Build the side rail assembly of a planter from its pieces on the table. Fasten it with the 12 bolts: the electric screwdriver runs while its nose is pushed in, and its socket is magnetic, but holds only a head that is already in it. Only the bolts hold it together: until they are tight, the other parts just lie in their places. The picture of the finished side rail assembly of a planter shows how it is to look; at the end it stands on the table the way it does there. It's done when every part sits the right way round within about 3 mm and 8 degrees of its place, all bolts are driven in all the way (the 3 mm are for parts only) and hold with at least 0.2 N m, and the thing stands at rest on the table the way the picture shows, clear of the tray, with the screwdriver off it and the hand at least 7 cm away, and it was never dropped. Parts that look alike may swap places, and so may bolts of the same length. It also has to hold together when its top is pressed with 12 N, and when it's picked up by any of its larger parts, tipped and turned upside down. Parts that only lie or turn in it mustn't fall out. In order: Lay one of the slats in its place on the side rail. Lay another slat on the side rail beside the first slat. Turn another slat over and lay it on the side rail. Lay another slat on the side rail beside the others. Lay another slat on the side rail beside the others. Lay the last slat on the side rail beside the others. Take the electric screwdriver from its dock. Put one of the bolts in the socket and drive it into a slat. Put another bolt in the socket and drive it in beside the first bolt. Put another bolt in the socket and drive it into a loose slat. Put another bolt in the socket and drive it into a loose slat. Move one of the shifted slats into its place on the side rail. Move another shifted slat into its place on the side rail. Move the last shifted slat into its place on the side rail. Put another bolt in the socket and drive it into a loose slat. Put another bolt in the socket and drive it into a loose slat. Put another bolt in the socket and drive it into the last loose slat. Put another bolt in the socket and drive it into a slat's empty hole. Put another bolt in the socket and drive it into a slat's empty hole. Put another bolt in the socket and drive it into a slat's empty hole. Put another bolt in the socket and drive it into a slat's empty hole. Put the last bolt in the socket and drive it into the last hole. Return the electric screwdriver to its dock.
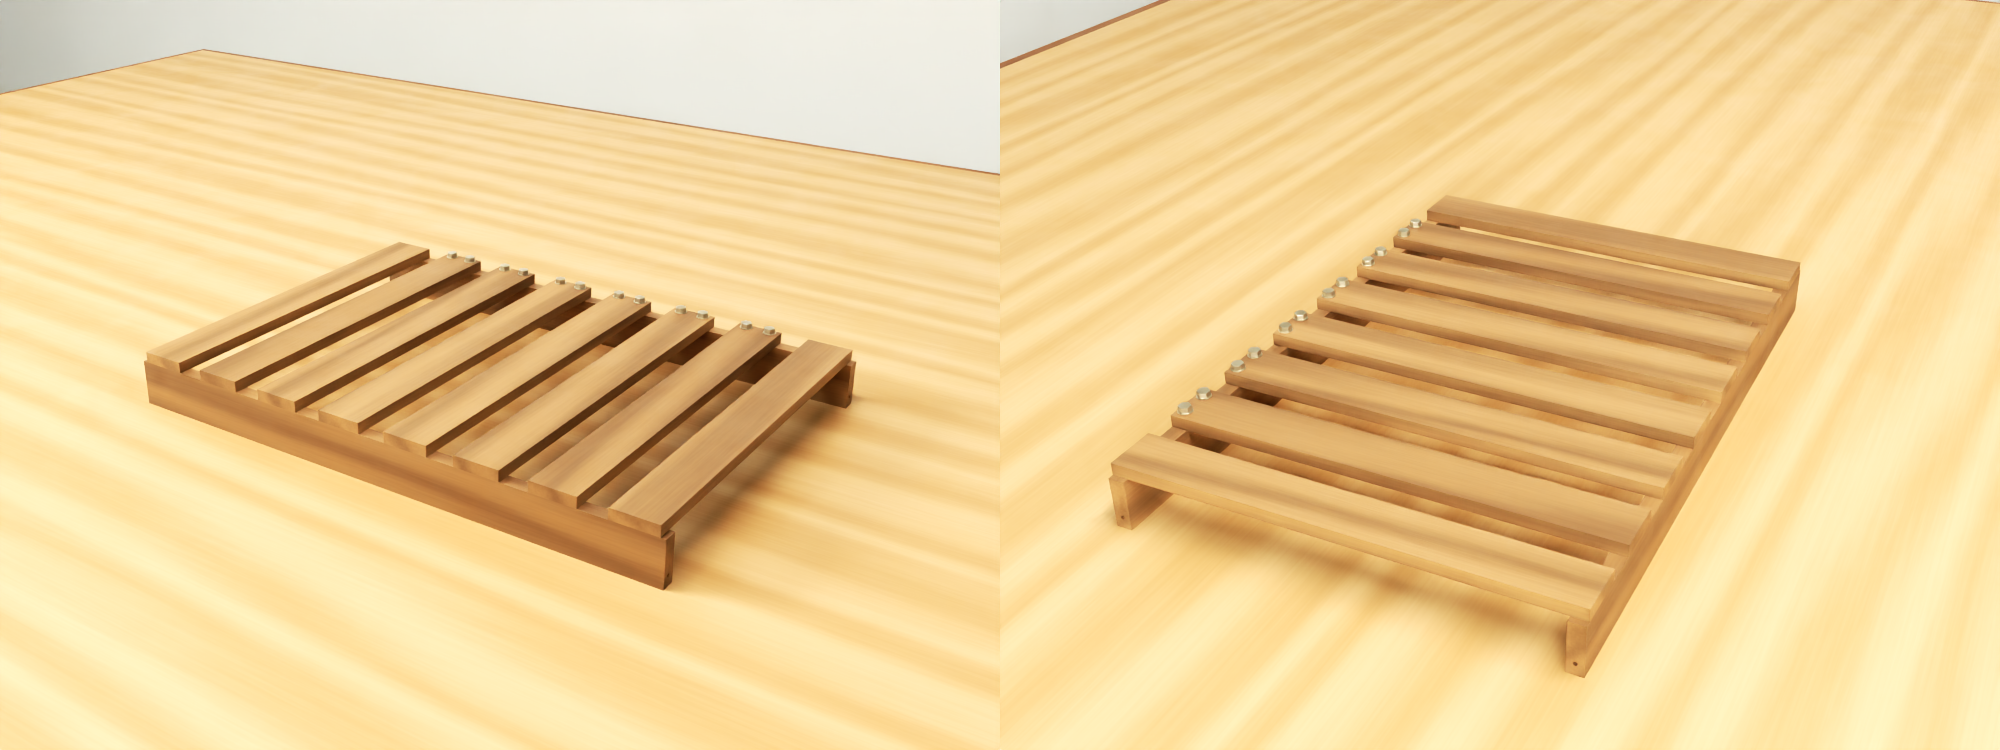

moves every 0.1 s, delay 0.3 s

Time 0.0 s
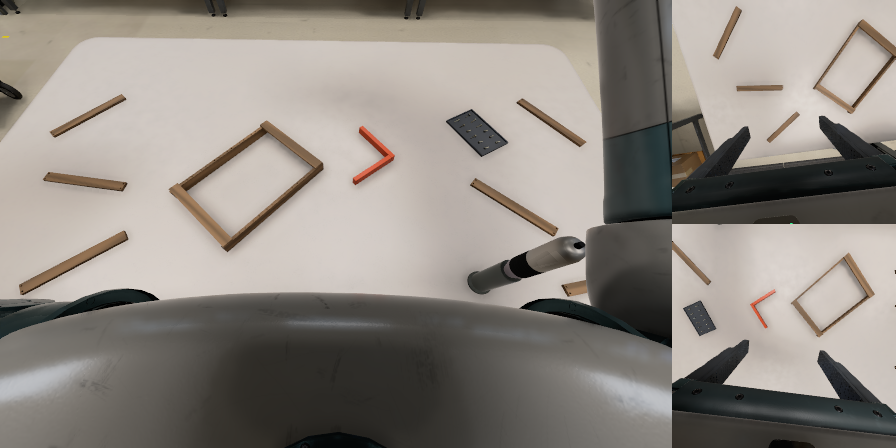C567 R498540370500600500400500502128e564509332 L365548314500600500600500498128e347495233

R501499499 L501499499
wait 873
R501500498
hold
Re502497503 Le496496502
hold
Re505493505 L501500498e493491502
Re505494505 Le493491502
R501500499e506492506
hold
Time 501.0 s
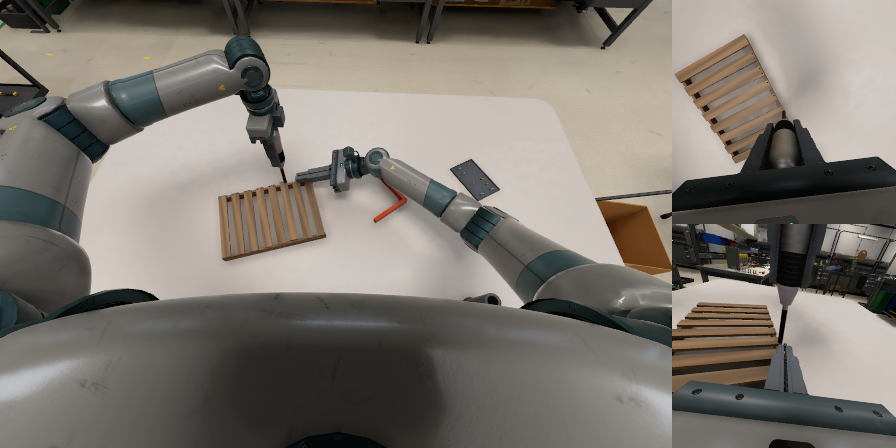C565 R472665370407536505505500600002e592625306 L463639368499600501506499600036e388575328

hold
hold
hold
hold
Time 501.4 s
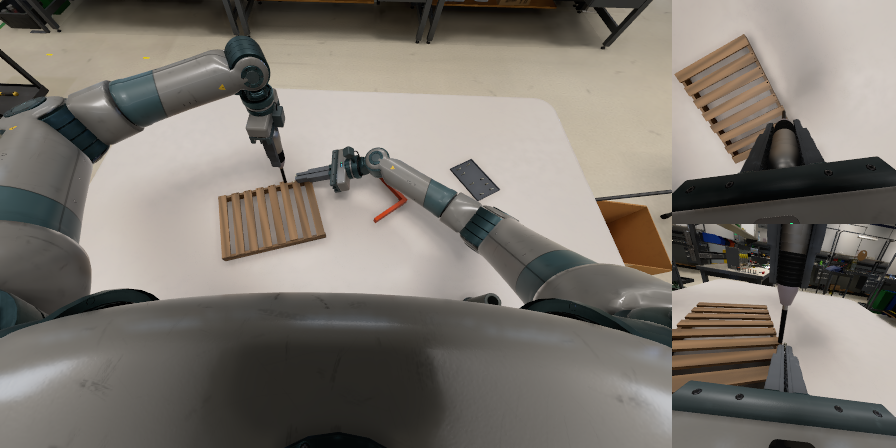C565 R472665370407536505505500600002e592625306 L463639368499600501506499600036e388575328

hold
hold
hold
hold
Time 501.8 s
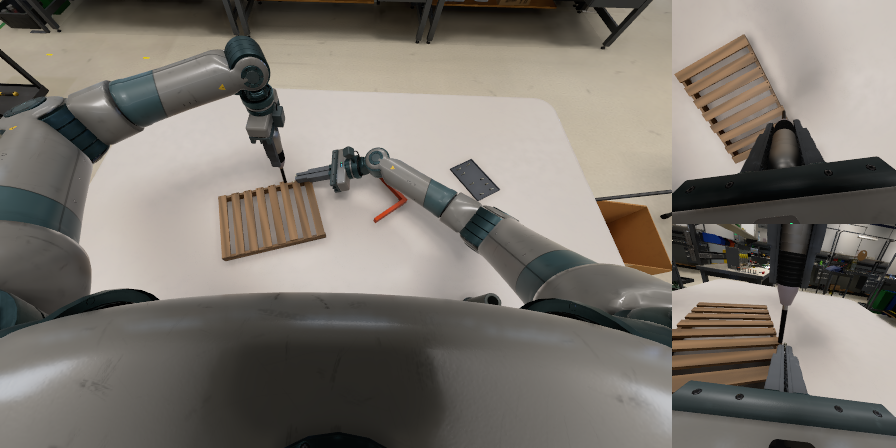C565 R472665370407536505505500600002e592625306 L463639368499600501506499600036e388575328

hold
hold
hold
hold
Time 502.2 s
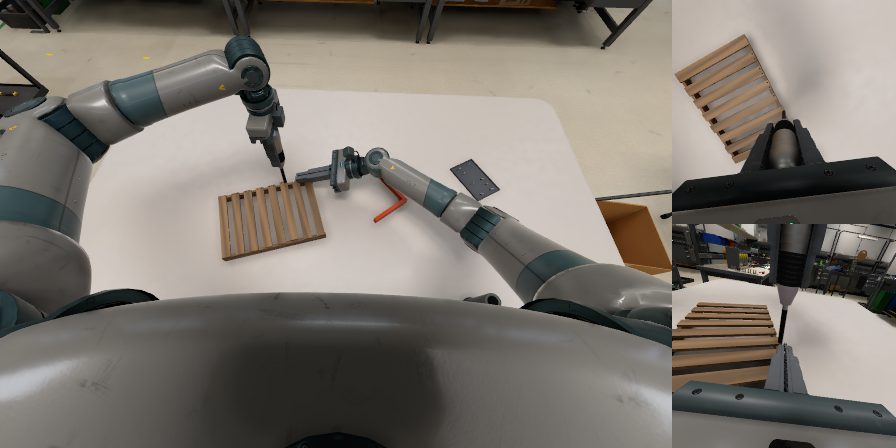C565 R472665370407536505505500600002e592625306 L463639368499600501506499600036e388575328

hold
hold
hold
hold
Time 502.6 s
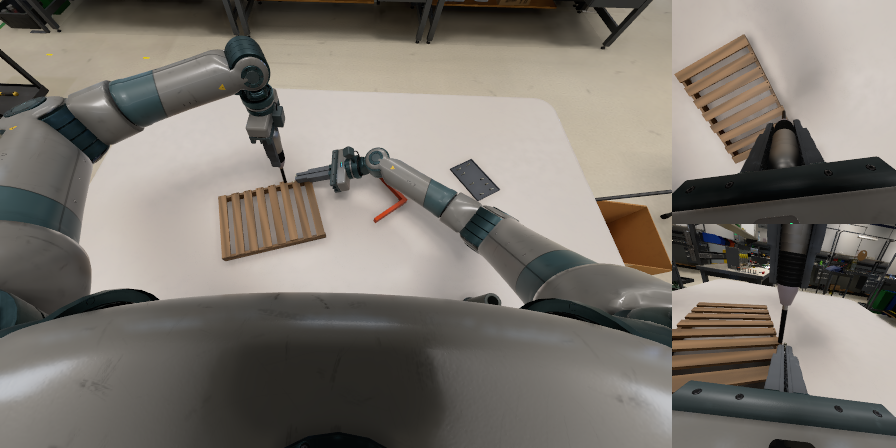C565 R472665370407536505505500600002e592625306 L463639368499600501506499600036e388575328

hold
hold
hold
hold
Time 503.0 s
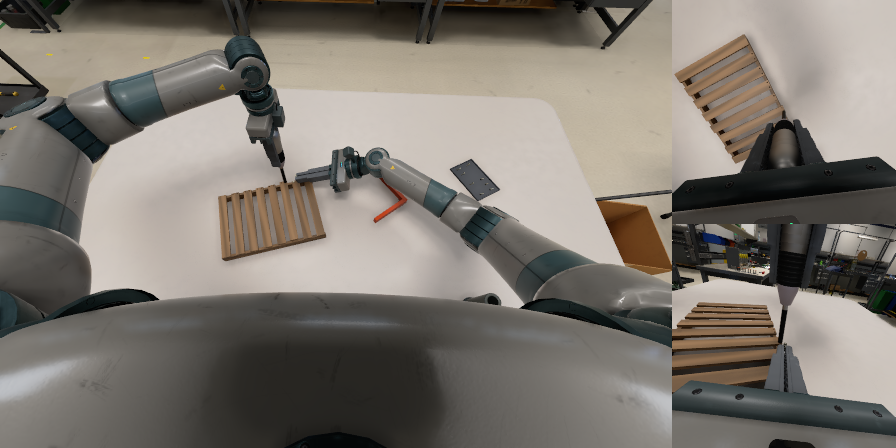C565 R472665370407536505505500600002e592625306 L463639368499600501506499600036e388575328

hold
hold
hold
hold
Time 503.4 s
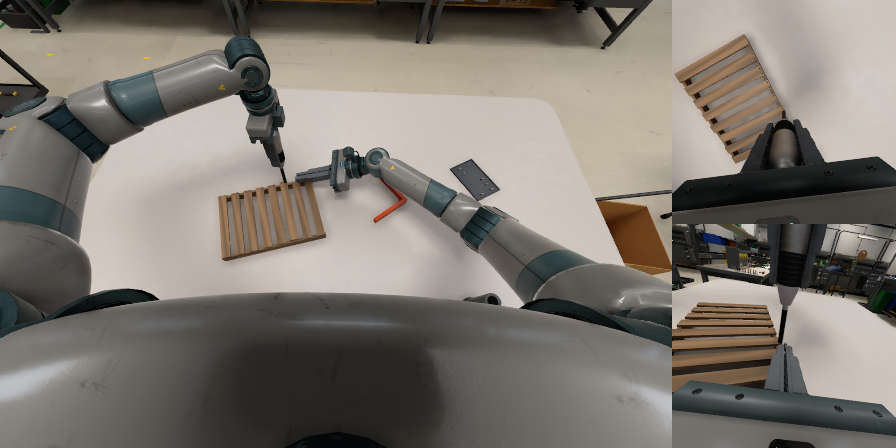C565 R472665370407536505505500600002e592625306 L463639368499600501506499600036e388575328

hold
hold
hold
hold
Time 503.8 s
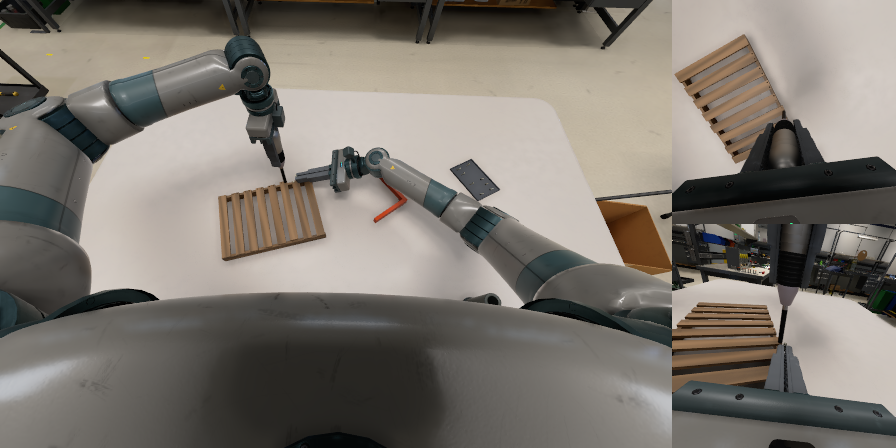C565 R472665370407536505505500600002e592625306 L463639368499600501506499600036e388575328

hold
hold
L500501498
L500500498
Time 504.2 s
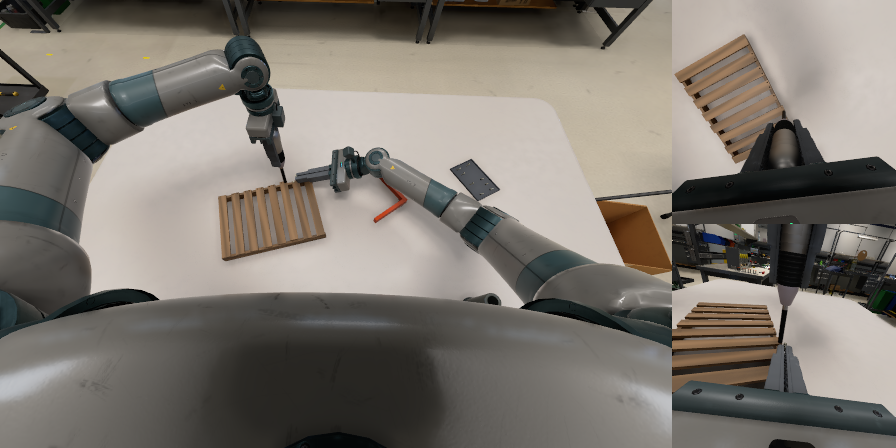C565 R472665370407536505505500600002e592625306 L463639368499600501506499600036e388575328

L500499498
L500498498
L500498498
L499497498
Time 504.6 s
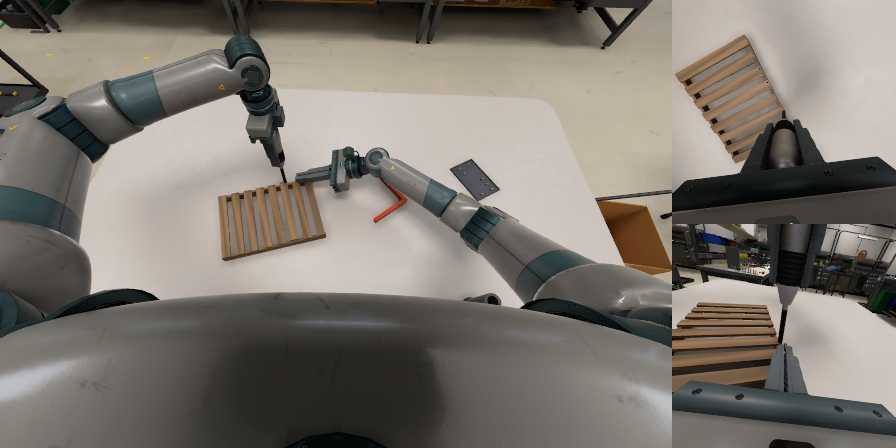C565 R472665370407535505505500600002e592625306 L463638368499600501506499600036e388575328

L500496499
L500495499
L500494499
L500492498
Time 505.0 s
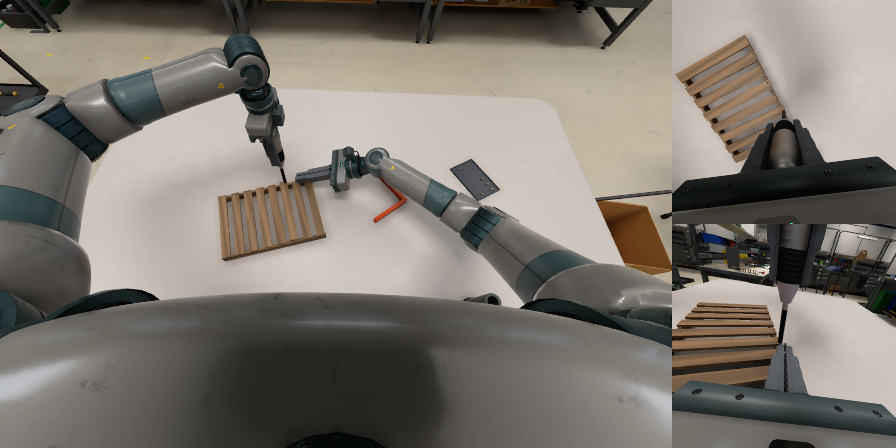C565 R472665370407535505505500600002e592625306 L463638368499600501506499600036e388575328

L500492498
L501492499
L500492499
L501492499
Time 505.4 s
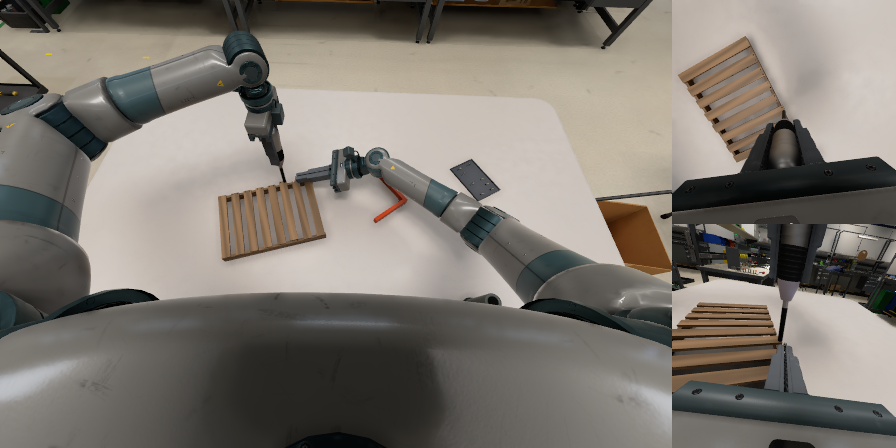C565 R472665370407535505505500600002e592625306 L463636368499600501506499600036e388574328

L500491499
L500492499
L500492499
hold
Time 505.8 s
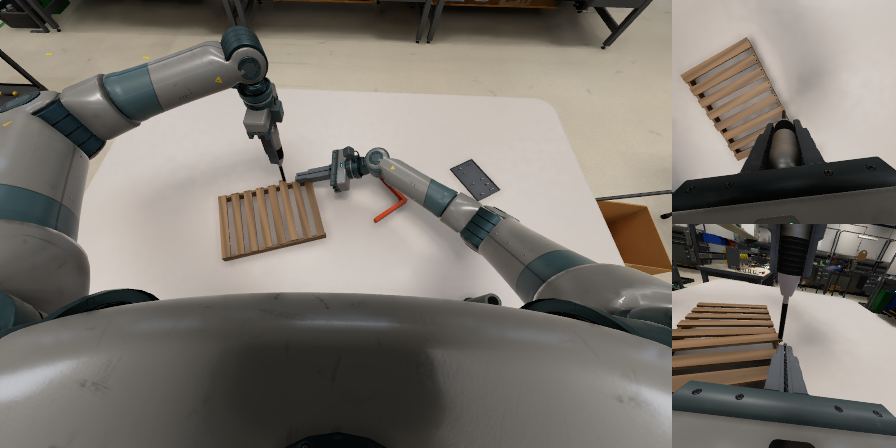C565 R472665370407536505505500600002e592625306 L463635368499600500506500600036e388573328

hold
hold
hold
hold
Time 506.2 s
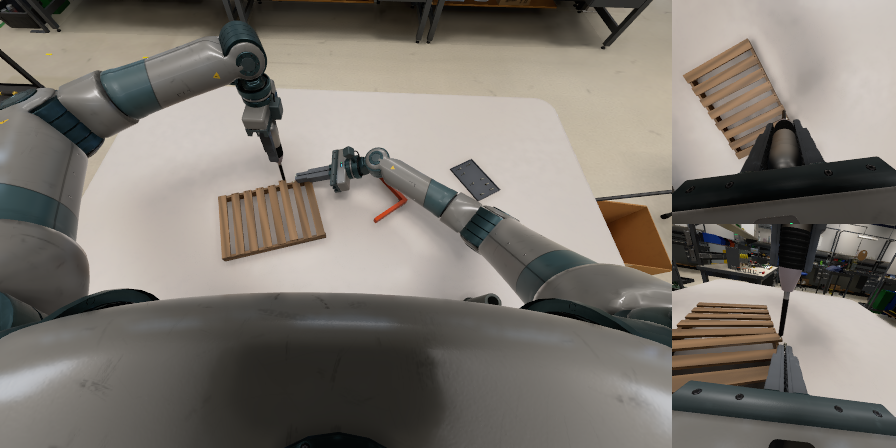C565 R472665370407536505505500600002e592625306 L463633368499600500506500600036e388573329

hold
Le503506500
hold
hold
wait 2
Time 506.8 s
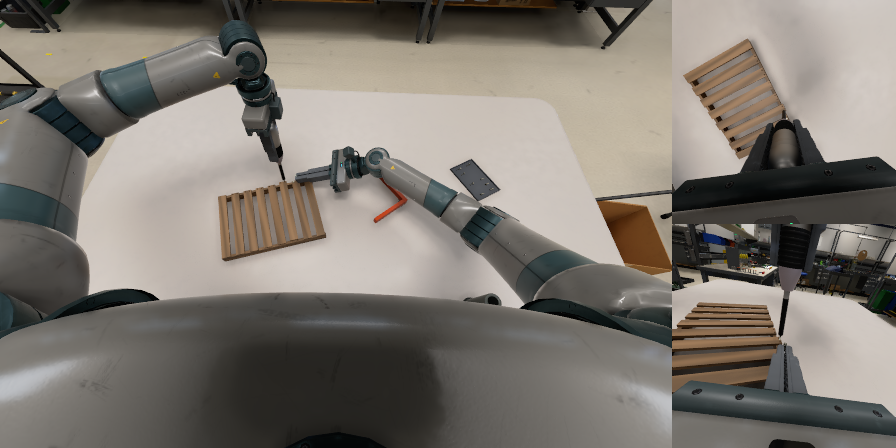C565 R472665370407535505505500600002e592625306 L463633368499600500506500600036e388573329

hold
hold
hold
hold
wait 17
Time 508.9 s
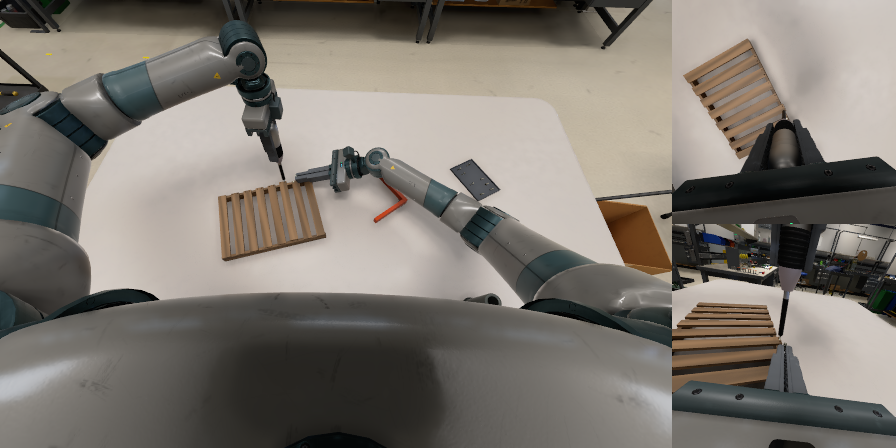C565 R472665370407535505505500600002e592625306 L463633368499600500506500600036e388574328

hold
hold
hold
hold
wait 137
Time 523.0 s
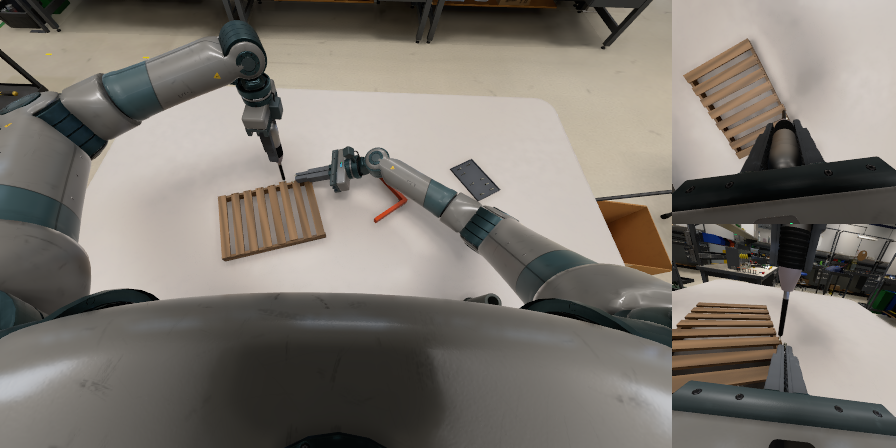C565 R472665370407535505505500600002e592625306 L463633368499600500506500600036e388574328

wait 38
L500497499
R500498499 L500494499
R501495499 L500491499
R500491499 L501486499
R500484499 L501483499
R501478499 L501483499
R501475499 L501487499
R502478499 L501492499
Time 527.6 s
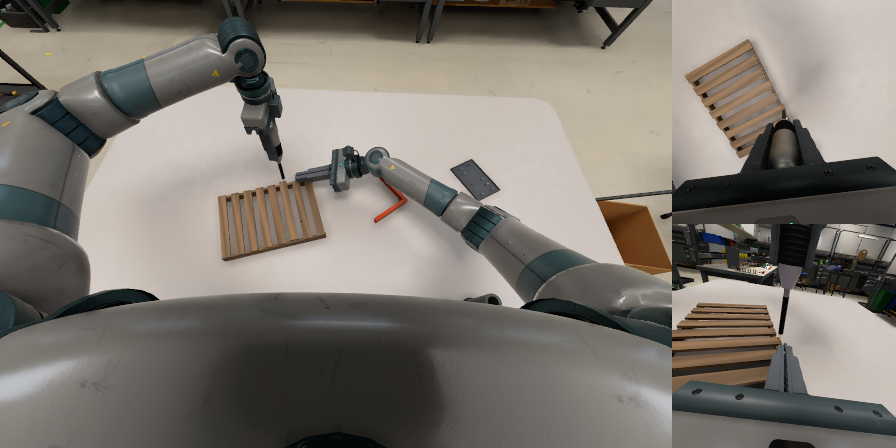C565 R469661365407536506506500600002e590621301 L460628363499600500506500600036e385570324

R501483499 L501495499
hold
hold
hold
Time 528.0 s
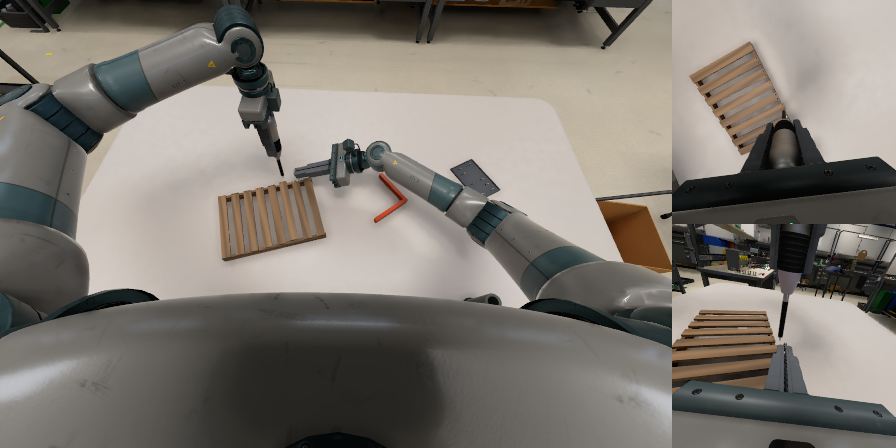C565 R469655365407536506506500600002e592619302 L460625363499600500506500600036e385568325

hold
hold
hold
hold
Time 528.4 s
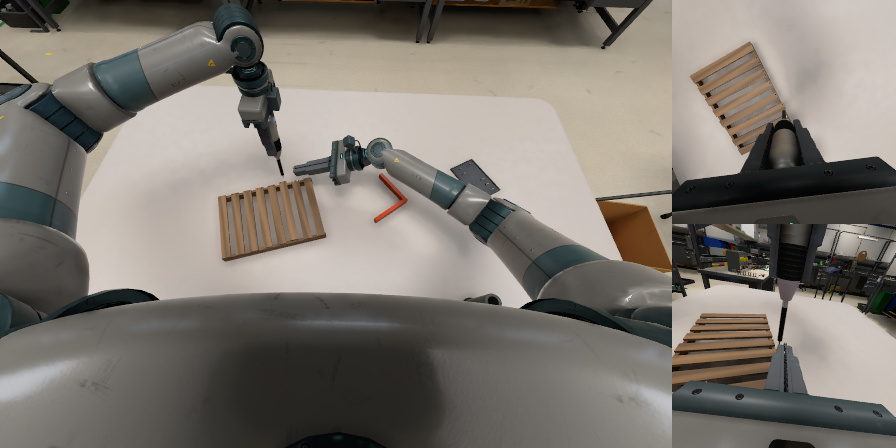C565 R469653365407536505506500600002e593618303 L460624363499600500506500600036e385568325

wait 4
B501503500
B506514500
B512530500
R497500500 B516542499
B517545499
B515540500
B510527500
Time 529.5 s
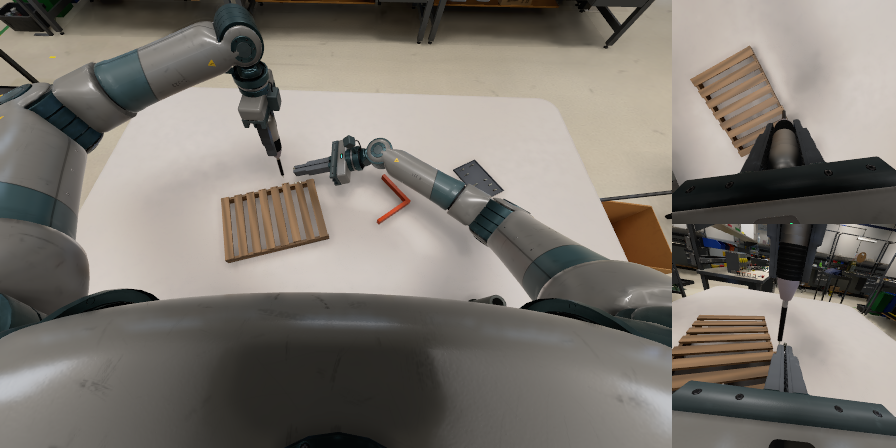C565 R467653366407535506506500600002e589618304 L458624364498600501506500600036e381568327

hold
hold
hold
hold
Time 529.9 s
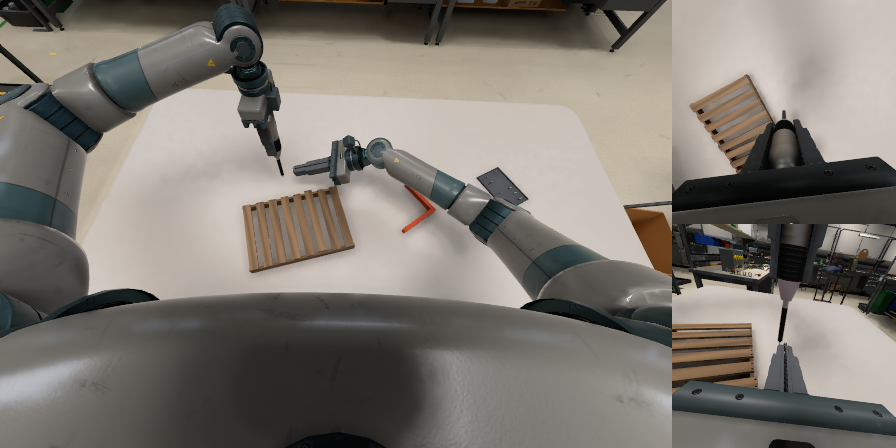C566 R470663363407537506506500600002e595627300 L460634362500600500507500600036e387577323

hold
hold
hold
hold
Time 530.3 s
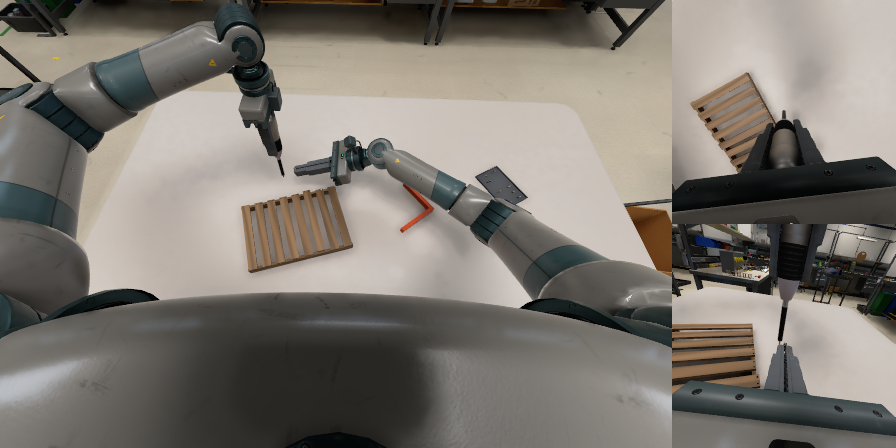C566 R463657363407535506506500600002e586623301 L454628361499600500507500600036e379573324

hold
hold
hold
hold
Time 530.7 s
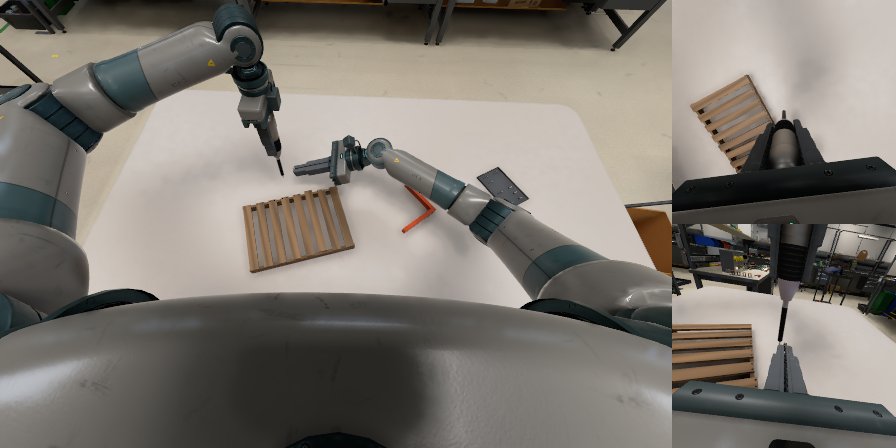C566 R464657363407536506506500600002e588623300 L455629361499600500507500600036e380573323

hold
hold
hold
hold
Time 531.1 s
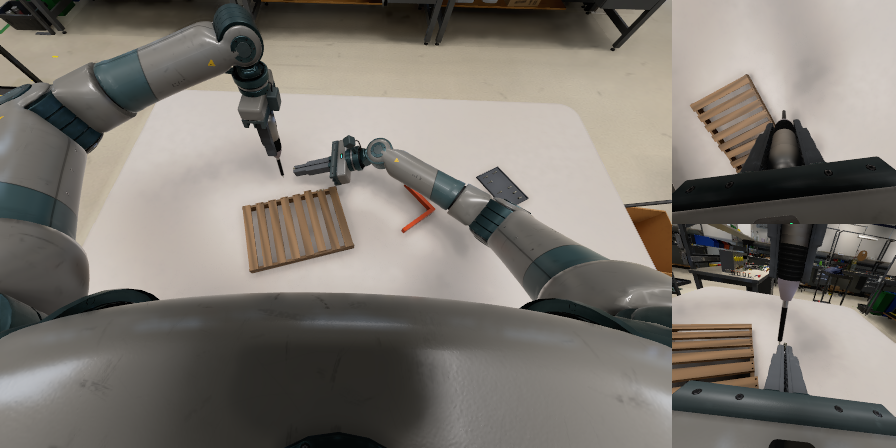C566 R464657363407536506506500600002e587623300 L454629361499600500507500600036e380573323

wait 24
L498498494
L495498488
L488499475
L481500463
L476503455
L476507454
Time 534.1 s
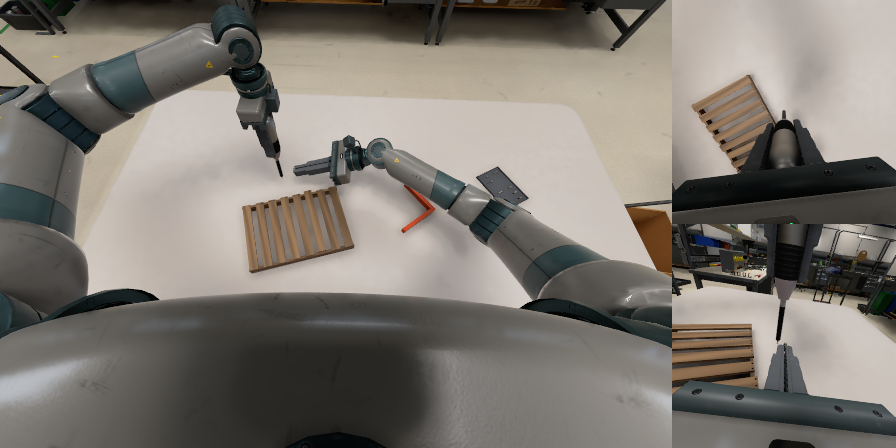C566 R464657363407536506506500600002e587623300 L453629359499600500507500600036e377573322

L482509465
L490510479
L496507491
hold
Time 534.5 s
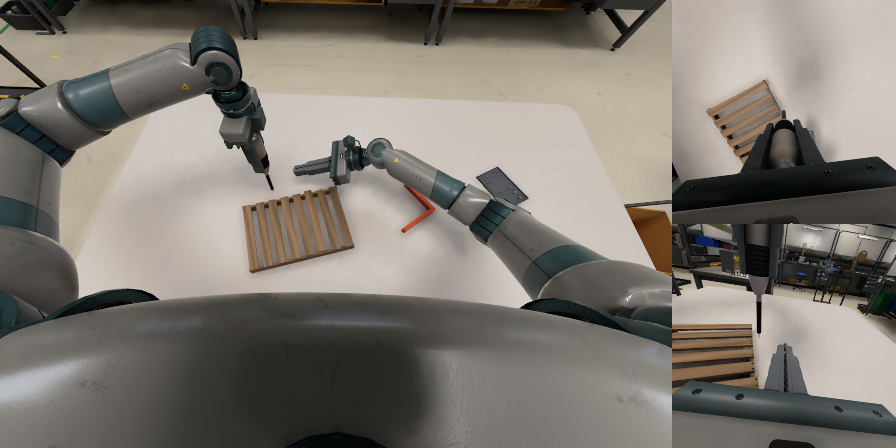C566 R464657363407536506506500600002e588623300 L446631346499600501507499600036e368574314

hold
hold
hold
hold
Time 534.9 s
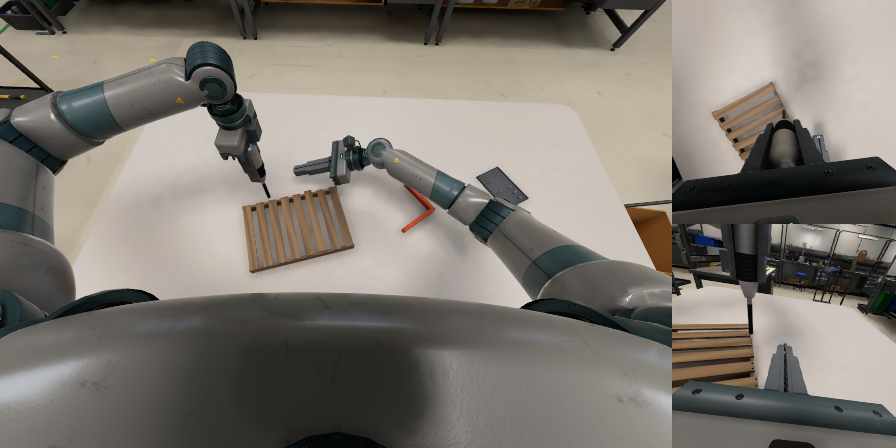C566 R464657363407536506506500600002e587623300 L445633344499600500507500600036e367575313

L501498499
hold
hold
hold
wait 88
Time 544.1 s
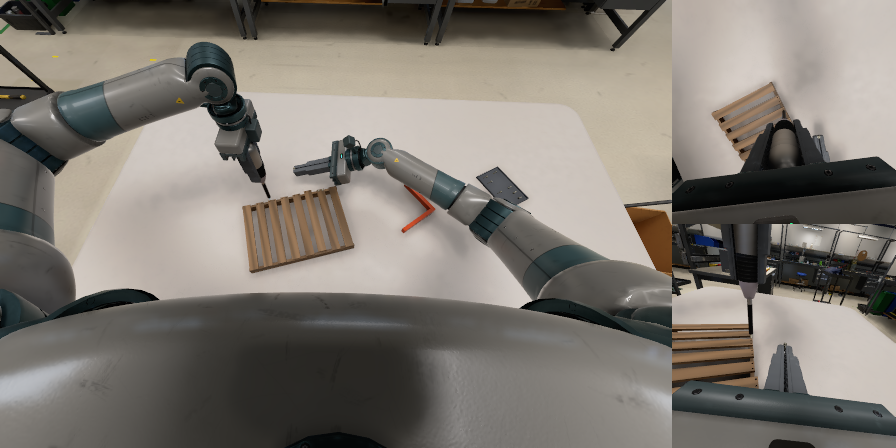C566 R464657363407536506506500600002e587623300 L445633344499600500507500600036e367575313

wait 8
L503499499
L507502500
L510505501
L509507500
L506507500
L503507499
L501507499
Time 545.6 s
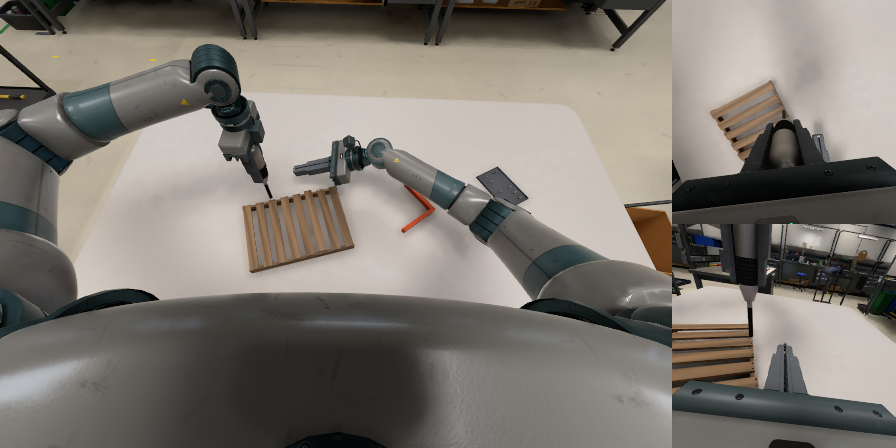C566 R464657363407536506506500600002e588623300 L447635344499600500507500600036e368577314

L501508499
L501508499
L501507499
L500505499
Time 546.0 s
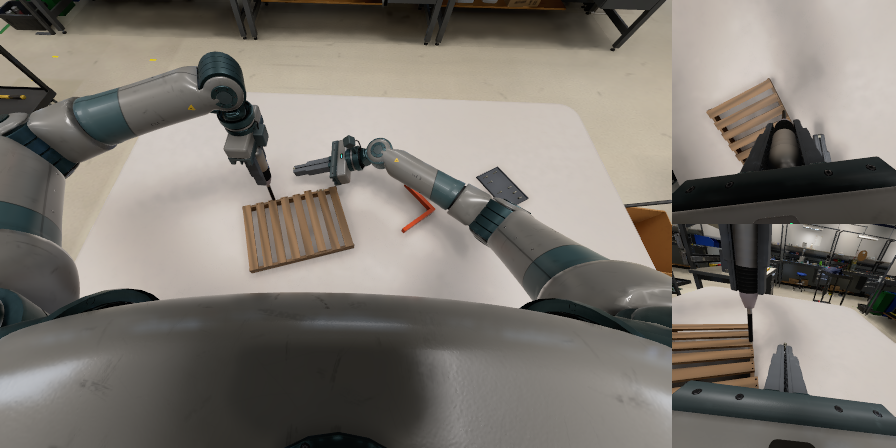C566 R464657363407536506506500600002e587623300 L447638344499600500507500600036e369578313

L500503499
L500502498
hold
hold
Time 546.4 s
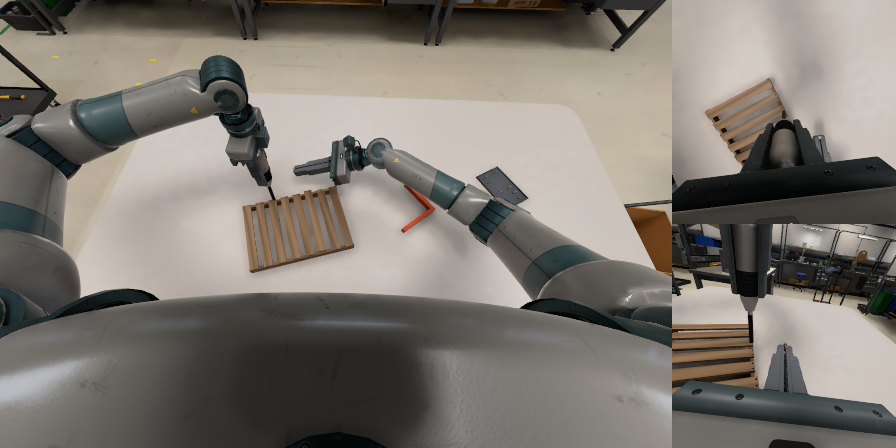C566 R464657363407536506506500600002e587623301 L447639345499600500507500600036e369579314

hold
hold
hold
hold
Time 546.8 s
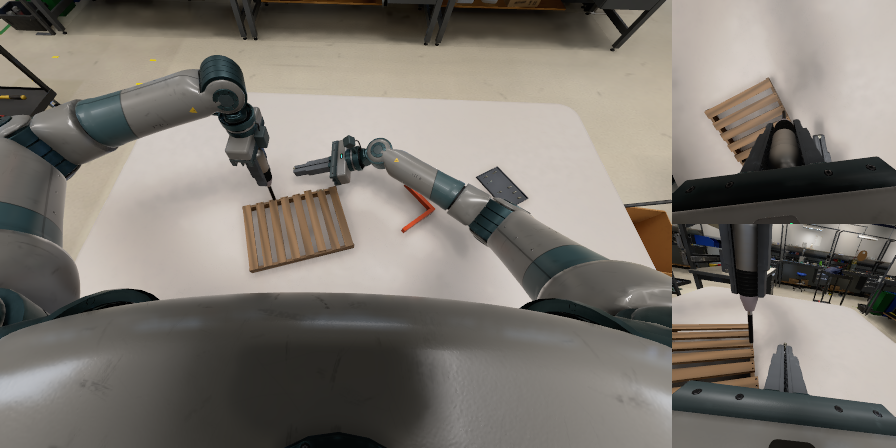C566 R464657363407536506506500600002e587623301 L447639345500600500507500600036e369579314

hold
hold
Le502511497
hold
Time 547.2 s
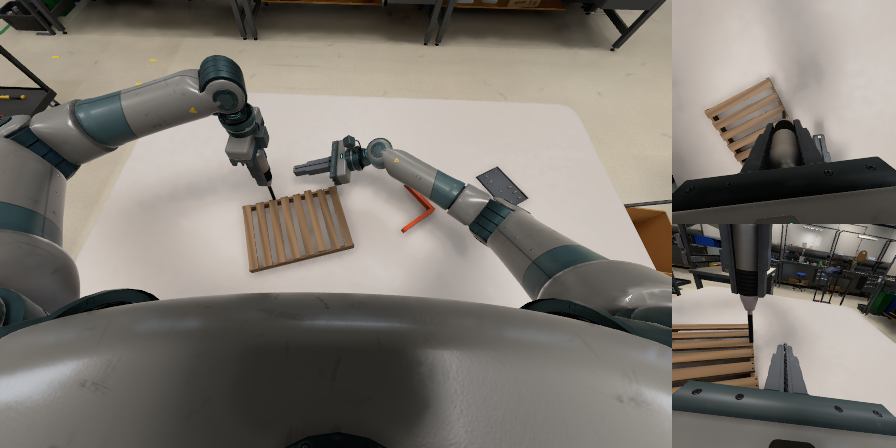C566 R464657363407536506506500600002e587623301 L447639345500600501507499600036e369579314

hold
hold
hold
L500502499
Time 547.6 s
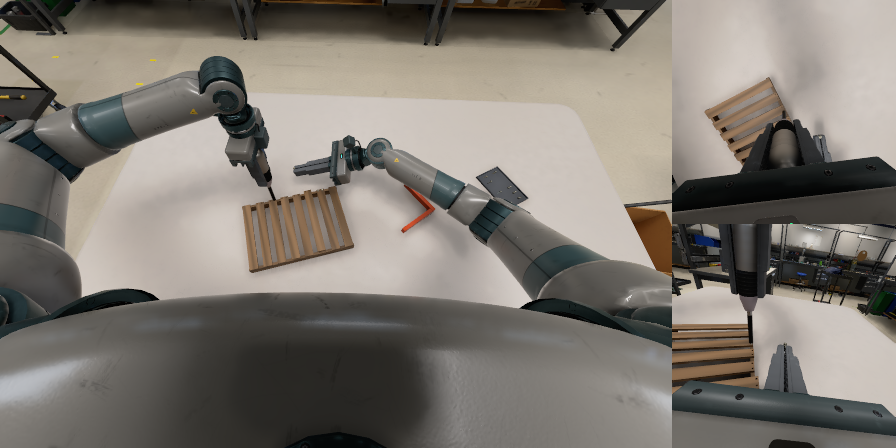C566 R464657363407536506506500600002e587623301 L447639344500600500507500600036e369580313

hold
hold
hold
hold
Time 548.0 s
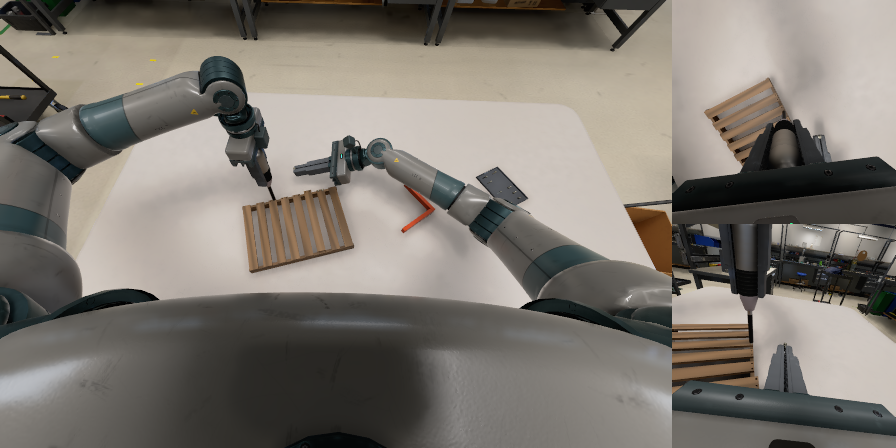C566 R464657363407536506506500600002e587623301 L447639344499600501507499600036e369581313

L500503499
hold
hold
L500502498
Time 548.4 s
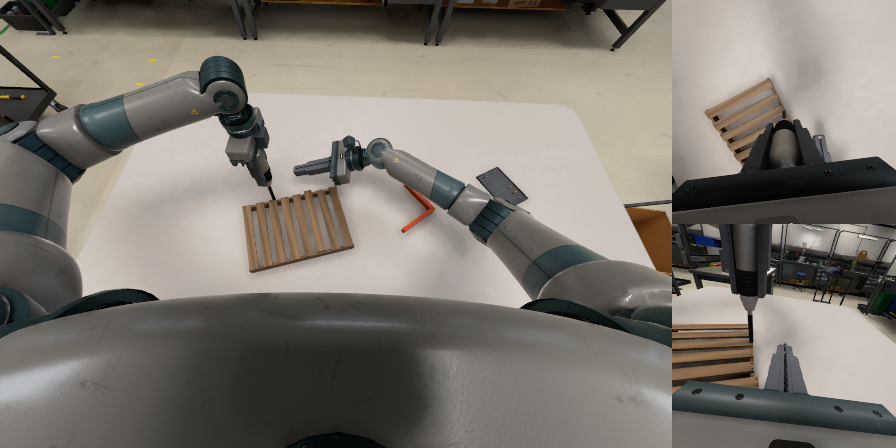C566 R464657363407536506506500600002e587623301 L447639345499600500507500600036e369581313

hold
hold
hold
L499501499
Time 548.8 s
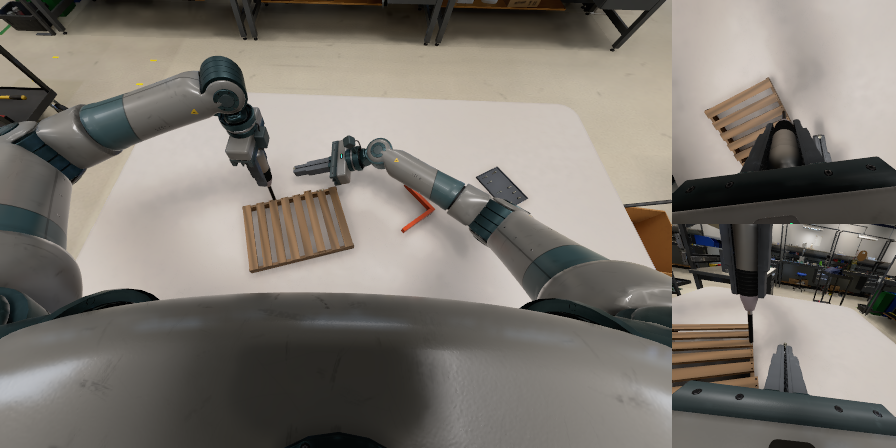C566 R464658363407536506506500600002e587623301 L447639345500600500507500600036e369581313

L499499499
L499497499
L500496499
L500495498
